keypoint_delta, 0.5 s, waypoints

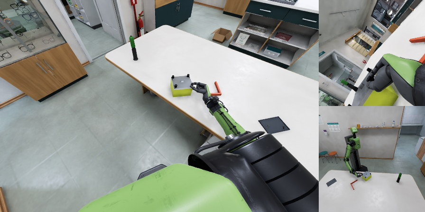R 229 574 560, -86 0 50, 50 0 86, 5, tips 15 32 124, 16 59 126, 6 44 69, -10 40 61. Base. Head -22 56. Camera 1435, 0 83 56, 100 0 0

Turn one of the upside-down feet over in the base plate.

R501492501501502502496502494t501509498i502492498m500500494r500502495 B500500500 E500499
